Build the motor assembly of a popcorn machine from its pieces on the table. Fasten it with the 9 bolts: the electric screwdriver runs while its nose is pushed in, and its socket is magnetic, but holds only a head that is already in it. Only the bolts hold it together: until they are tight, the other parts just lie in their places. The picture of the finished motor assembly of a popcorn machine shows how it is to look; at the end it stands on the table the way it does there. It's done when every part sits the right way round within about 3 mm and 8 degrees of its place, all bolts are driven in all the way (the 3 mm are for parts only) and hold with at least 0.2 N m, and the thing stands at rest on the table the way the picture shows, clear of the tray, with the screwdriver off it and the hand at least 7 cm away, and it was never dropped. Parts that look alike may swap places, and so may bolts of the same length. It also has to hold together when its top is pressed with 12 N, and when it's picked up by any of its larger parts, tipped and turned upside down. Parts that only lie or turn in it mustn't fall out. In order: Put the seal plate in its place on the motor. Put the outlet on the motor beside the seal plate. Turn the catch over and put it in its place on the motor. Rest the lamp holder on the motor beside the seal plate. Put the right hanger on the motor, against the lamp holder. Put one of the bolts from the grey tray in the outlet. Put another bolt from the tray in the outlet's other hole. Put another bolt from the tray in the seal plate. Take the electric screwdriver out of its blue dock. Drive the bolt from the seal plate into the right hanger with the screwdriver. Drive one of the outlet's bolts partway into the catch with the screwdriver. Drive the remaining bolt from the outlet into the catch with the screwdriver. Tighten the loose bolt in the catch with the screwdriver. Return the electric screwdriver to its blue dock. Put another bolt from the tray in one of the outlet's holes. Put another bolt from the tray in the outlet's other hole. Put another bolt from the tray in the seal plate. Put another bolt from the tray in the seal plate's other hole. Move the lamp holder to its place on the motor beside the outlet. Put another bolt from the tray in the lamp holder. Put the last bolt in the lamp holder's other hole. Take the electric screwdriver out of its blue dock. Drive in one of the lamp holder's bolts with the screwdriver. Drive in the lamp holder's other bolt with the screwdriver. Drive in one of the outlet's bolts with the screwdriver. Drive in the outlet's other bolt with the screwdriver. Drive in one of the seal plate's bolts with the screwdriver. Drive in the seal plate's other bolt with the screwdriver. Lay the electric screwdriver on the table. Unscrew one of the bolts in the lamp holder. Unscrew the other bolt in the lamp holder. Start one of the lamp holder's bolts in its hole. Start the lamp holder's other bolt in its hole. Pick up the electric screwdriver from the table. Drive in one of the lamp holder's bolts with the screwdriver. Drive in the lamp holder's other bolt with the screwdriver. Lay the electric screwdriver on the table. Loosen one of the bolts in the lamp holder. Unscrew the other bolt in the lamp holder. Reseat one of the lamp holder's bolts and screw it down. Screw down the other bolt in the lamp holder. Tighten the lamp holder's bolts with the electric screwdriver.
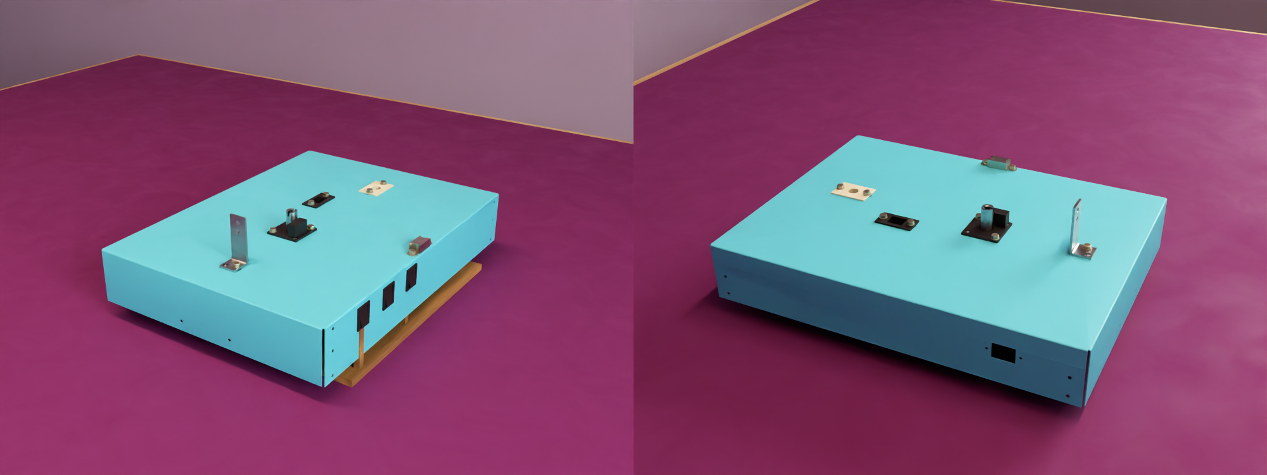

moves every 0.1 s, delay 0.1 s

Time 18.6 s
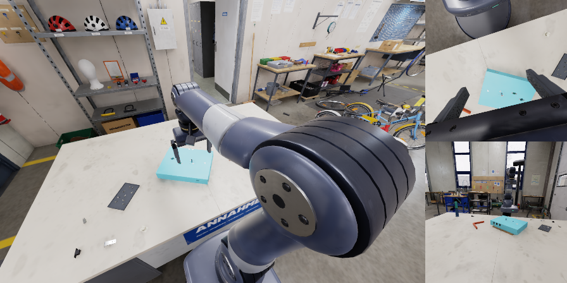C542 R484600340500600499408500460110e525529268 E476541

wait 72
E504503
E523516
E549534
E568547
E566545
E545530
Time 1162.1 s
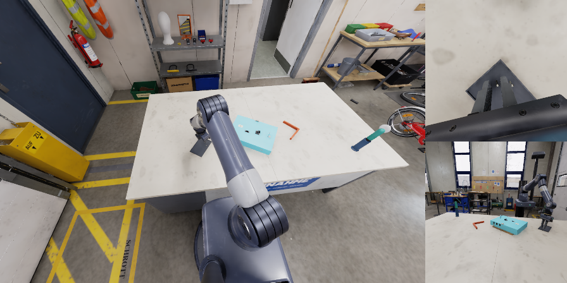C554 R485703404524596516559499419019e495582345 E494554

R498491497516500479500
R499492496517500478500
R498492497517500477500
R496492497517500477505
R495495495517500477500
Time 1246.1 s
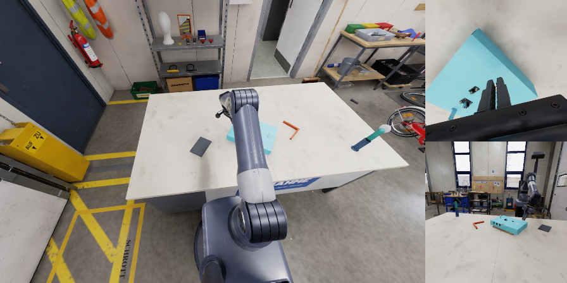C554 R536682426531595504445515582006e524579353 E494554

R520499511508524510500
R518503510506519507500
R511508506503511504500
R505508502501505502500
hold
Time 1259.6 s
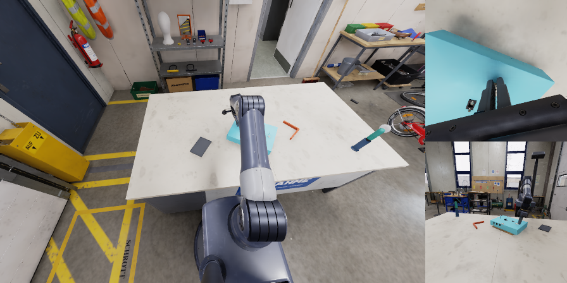C554 R544692431519598505475500597006e533588356 E494554

R501500498
R502500498
R502500499
R502501500
R501501501
hold
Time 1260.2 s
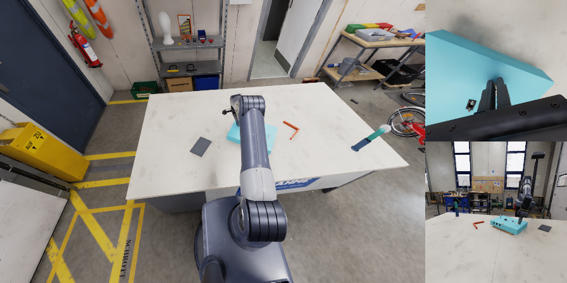C554 R544692431519598505475500597006e533589356 E494554

R500501501
R500500500
hold
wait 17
R500499499
hold
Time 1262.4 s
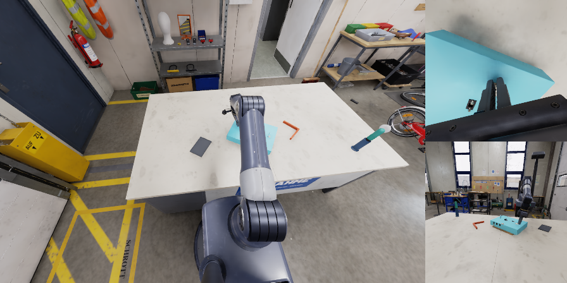C554 R544692431519598505475500597006e533589357 E494554

hold
hold
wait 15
R500499499500500500511
hold
hold
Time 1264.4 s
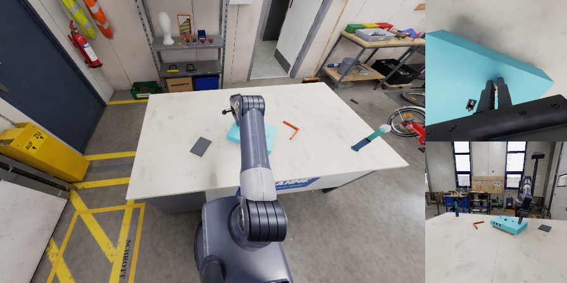C554 R544692431519598505475500597013e533588356 E494554

hold
hold
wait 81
R501495499
R501485499
R507478496500501501506
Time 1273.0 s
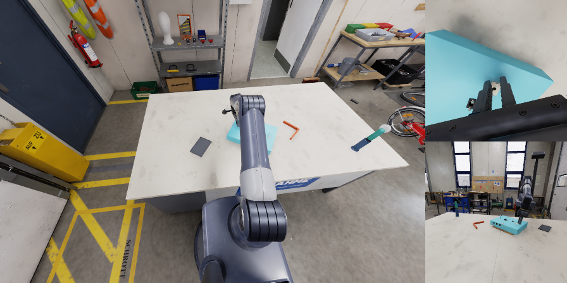C554 R544689431519598505475500597017e533586356 E494554

R521478489
R534481482500501501516
R540479481500501502500
R543479481500501502526
R545481481499502502500
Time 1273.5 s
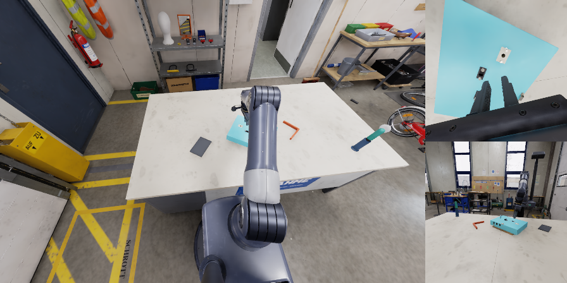C554 R559679424517598505476499597027e540575351 E494554

R545483480499502502522
R546482477499501502500
R547481476499502502510
R545483479500502502500
R544484480500502502503
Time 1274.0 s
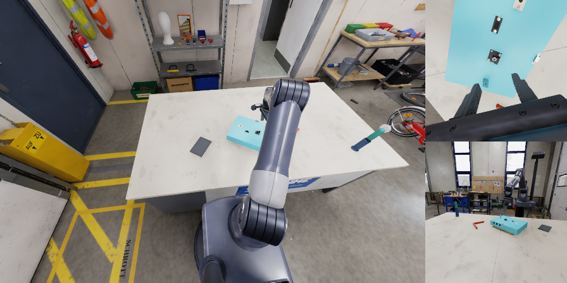C554 R584669412513599503480500598059e554566343 E494554

R545483480499502503500
R545484480499502503500
R545483480499502502500
R543483480499501502500
R543484479500502502500
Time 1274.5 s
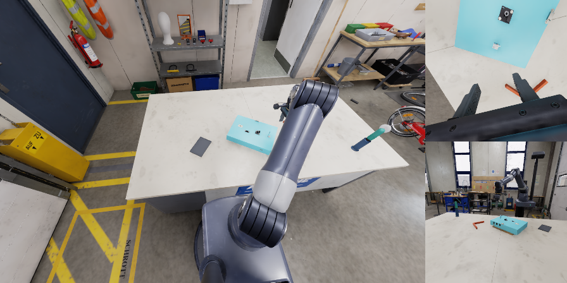C554 R611659401507600501483500599062e570562334 E494554

R544485478500502502500
R544485478499502502500
R544485480499502502500
R544486482500501502500
R544487483500501502500
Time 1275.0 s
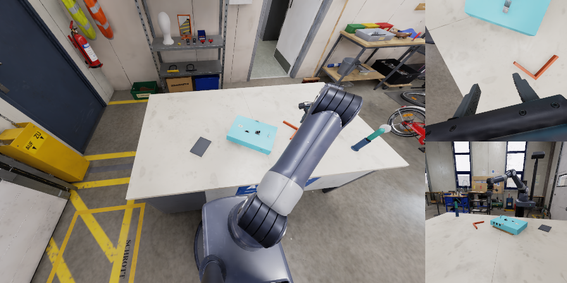C554 R636651390503600501486499599062e582566328 E494554

R542488482499502502500
R537489483
R531490486500501501500
R524491489
R518492491
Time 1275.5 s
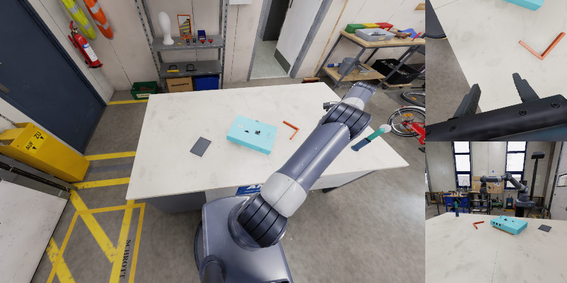C554 R655646382500600500488500599062e593576325 E494554

R511494493
R505497496
hold
hold
hold
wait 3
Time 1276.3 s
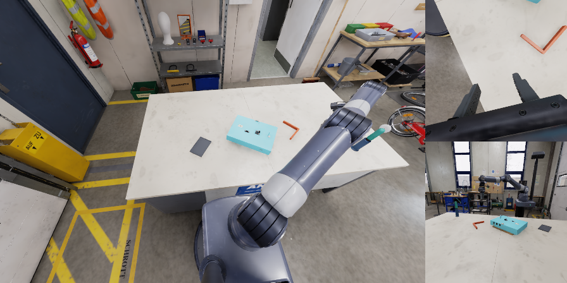C554 R658645381500600500488500599062e595579325 E494554

B500495500
B500486500
B500475500
B501465501
B501456501
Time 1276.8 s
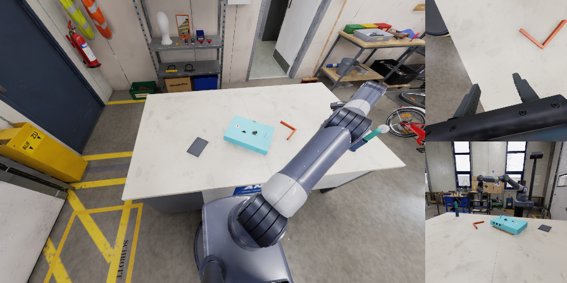C554 R664645374500600500490500599062e599579319 E494554

B501449500
B500443500
B500438501
B501436501
B501435501
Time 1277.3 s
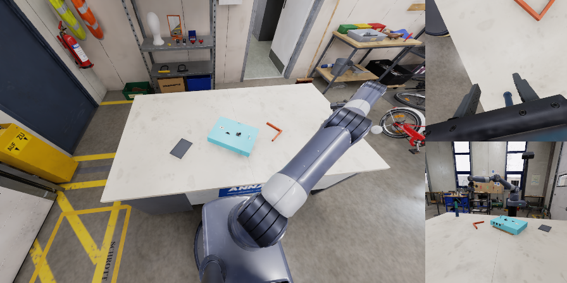C554 R660648380500600500488500599062e593582324 E494554

B501435501
B501437501
B501443501
B501448500
B500456500
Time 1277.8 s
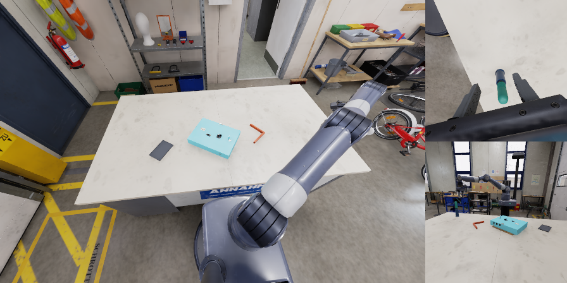C554 R664645377500600500490500599062e597579321 E494554

R498498499500500500500 B500464501
B500474501
B500485500
hold
hold
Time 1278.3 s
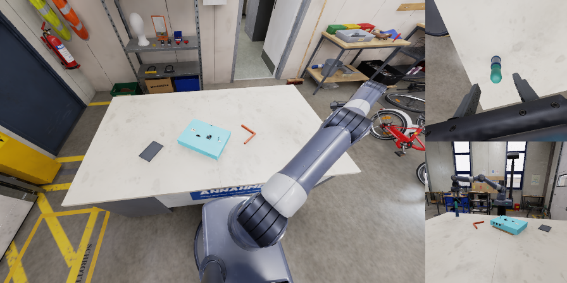C553 R662646378499600500489500599062e598580323 E494554

hold
hold
hold
hold
hold
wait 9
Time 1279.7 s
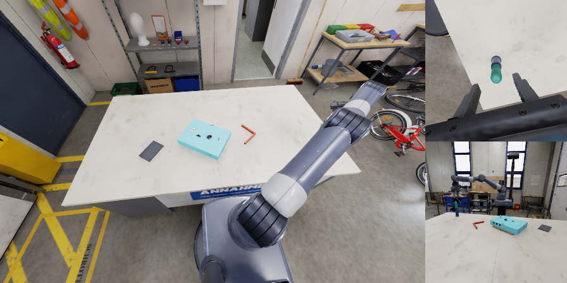C553 R662646378500600500489500599062e599580323 E494554

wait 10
R503502498
R511507497500501500500
R513512497
R508515498
R502511499
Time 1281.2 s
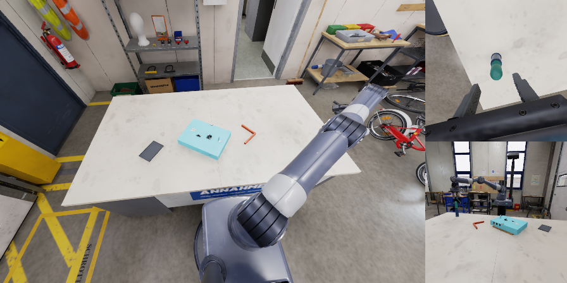C553 R666650378499600500490500599062e601587323 E494554

R500505499
hold
hold
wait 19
R499501499
R499509499
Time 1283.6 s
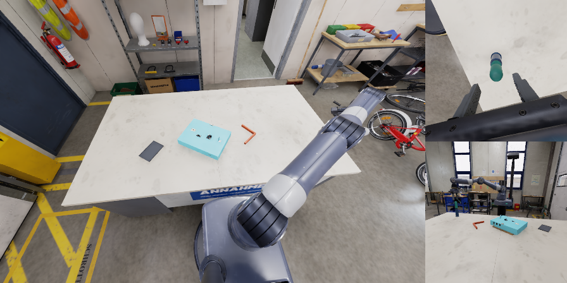C553 R667652378500600500490500599062e602589323 E494554

R499517500
R499523500
R499526500
R499526499
R498525499
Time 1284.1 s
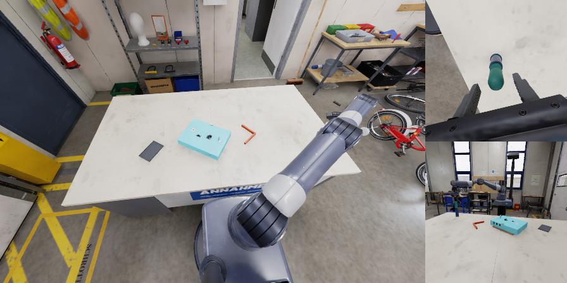C553 R667664378499600500490500599062e603593324 E494554

R498521499
R498517500
R499513499
R499508499
R499502499
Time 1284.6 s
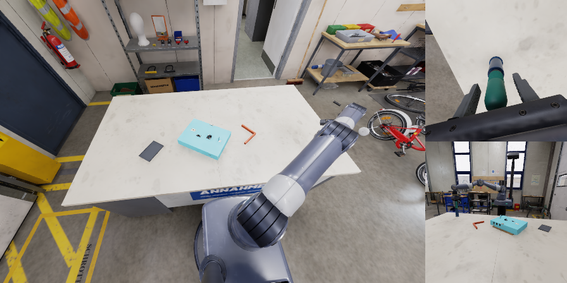C553 R666674378499600500490500599062e603596325 E494554

hold
hold
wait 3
R499499499500500500460
R499499499500500500460
R499499499500500500460
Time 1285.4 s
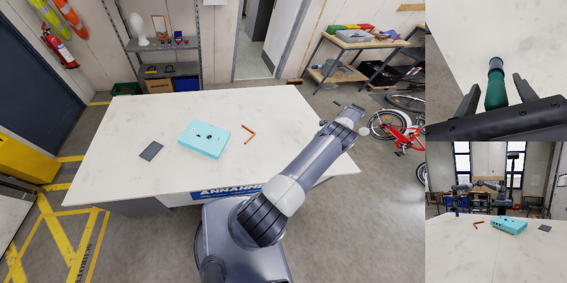C553 R666675378499600500490500599057e603596325 E494554

R499499499500500500460
R499499500500500500460
R499499500500500500465
hold
hold
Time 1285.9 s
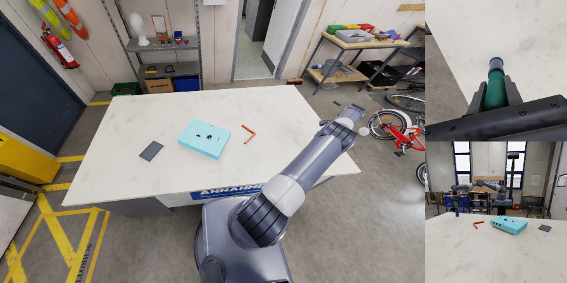C553 R666675378499600500490500599031e603596325 E494554

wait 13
R500498499
R500488500
R499476500
R495467500
R489466500
R474472504
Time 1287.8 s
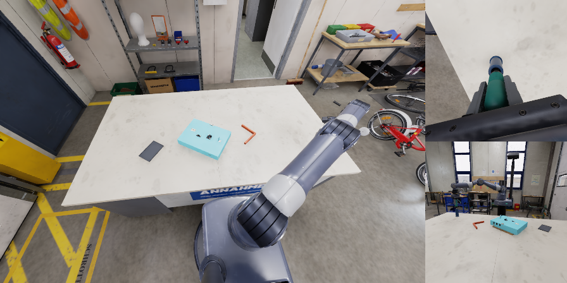C553 R665667378499600500490500599031e602591324 E494554

R457482508
R443489512
R443494513
R443496514
R445495512
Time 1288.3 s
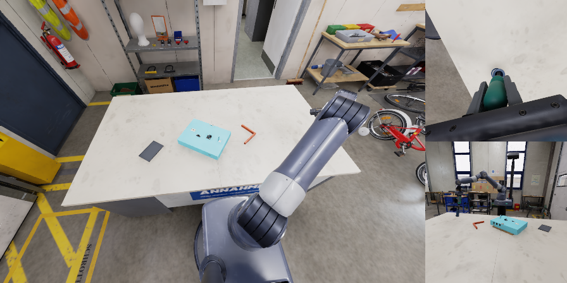C553 R641658384501600500490500599031e586567326 E494554

R453493507
R450494509
R448494509
R447494510
R449494509
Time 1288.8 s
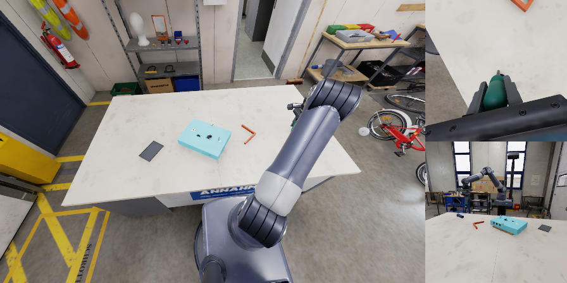C553 R616655389500600500490500599031e574557326 E494554

R450494508
R450494509
R449495511
R449495511
R449494509
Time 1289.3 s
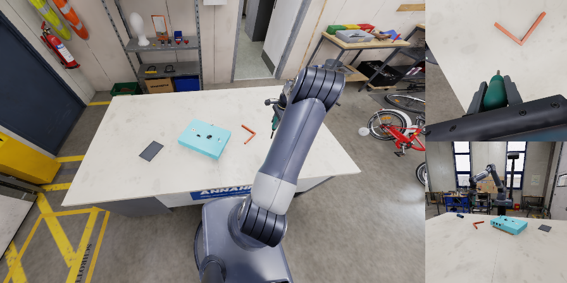C553 R588653395500600500490500600031e560551328 E494554

R450494508
R450495508
R447496509
R446497509
R448497510
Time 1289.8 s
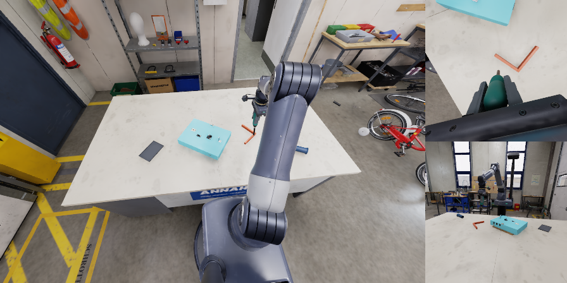C553 R557651401500600499490501600031e544549330 E494554

R449497511
R448497511500499500500
R449496510
R449497509
R450497510
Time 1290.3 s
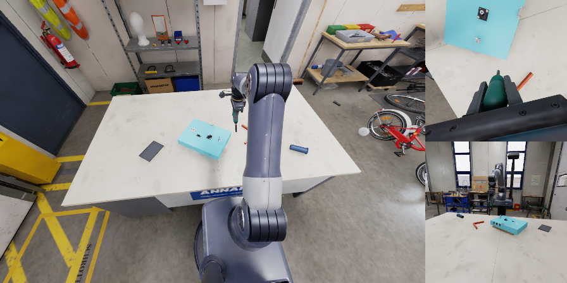C554 R520651407500600499487501599031e524553333 E494554

R451497510
R451496511
R451498510
R451500510
R452500509
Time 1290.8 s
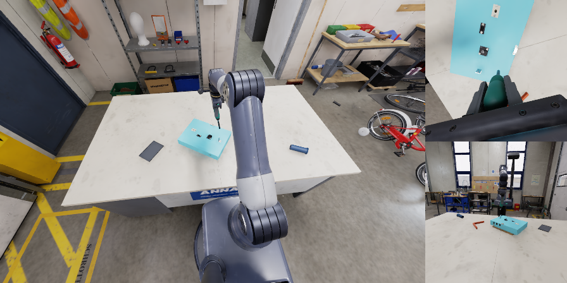C554 R492651413501600499487501599031e510561338 E494554

R454499508
R456499507
R458499507
R463499506
R468500504
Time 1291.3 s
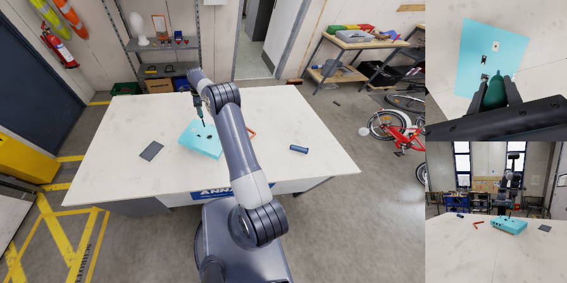C554 R467651417501600499487501599031e498574342 E494554

R477502503
R485504502
R493502501
hold
hold
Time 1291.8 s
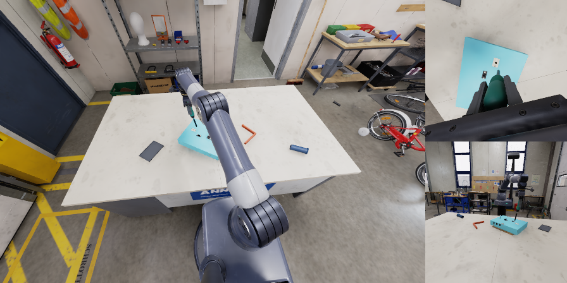C554 R457653419501600499487501599031e494581343 E494554

hold
hold
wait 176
R500494499
R500488499
R499489499500500505500
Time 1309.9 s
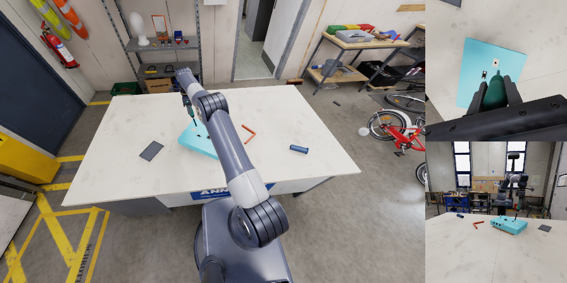C554 R457652419500600499487501599031e493581343 E494554

R497497500499500511500
R497503500499500511500
R498507500499500507500
R500504499500500503500
R501501499
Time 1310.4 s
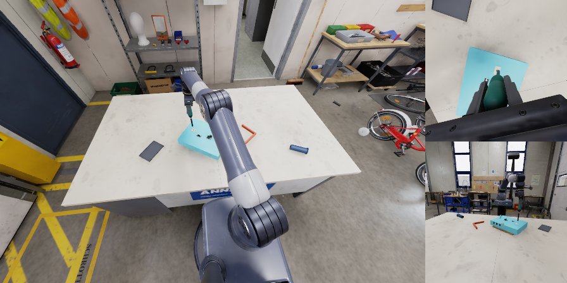C554 R455652419486599498487501599031e496579344 E494554

R501498499500500501500
hold
hold
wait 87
R502500498
R503503497
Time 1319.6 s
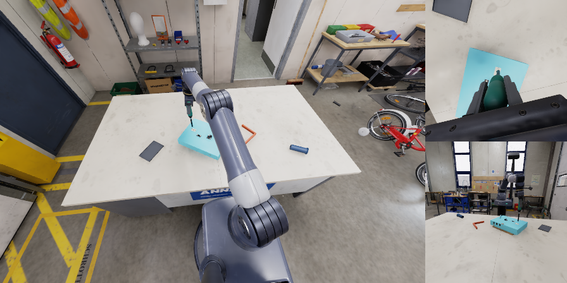C554 R455653419485599498487500599031e497579344 E494554

R504504496
R504503496
R503503497
R503504498
R503504498
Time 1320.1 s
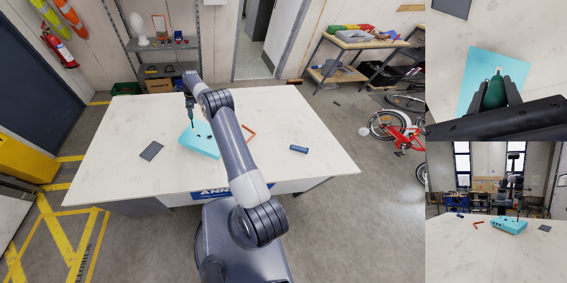C554 R456656418485599498487500599031e498577343 E494554

R502504497
R502503498
R502503498
R502504498
R501503499
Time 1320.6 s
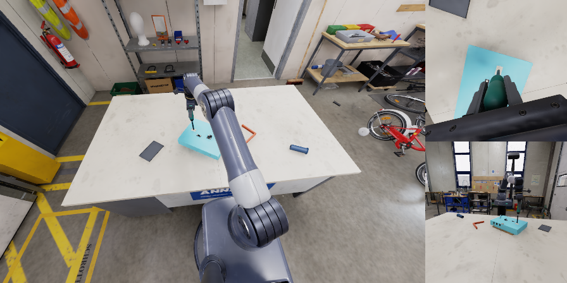C554 R457659417485599498487500599031e498577343 E494554

R501501499
hold
hold
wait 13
R501498500
R501499501
